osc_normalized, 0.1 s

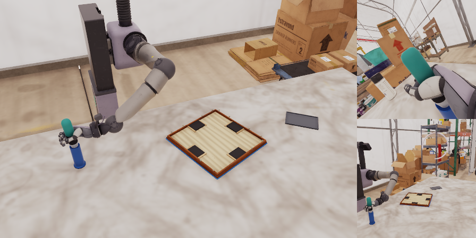R -336 -555 154, -80 -58 -14, -59 81 0, 0, tips 24 30 103, 17 34 81, 4 44 87, -9 46 93. Base. Camera -233 -1495 914, 28 74 -61, 94 -35 0

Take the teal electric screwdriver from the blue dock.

[-0.003, -0.002, -0.002, 0.000, 0.000, 0.000, 1.00, 0.009, 0.015, -0.016, -0.001, 0.007, -0.003, 0.000, 0.002, -0.012, 0.001, 0.008, -0.028, 0.000, 0.000, 0.000]
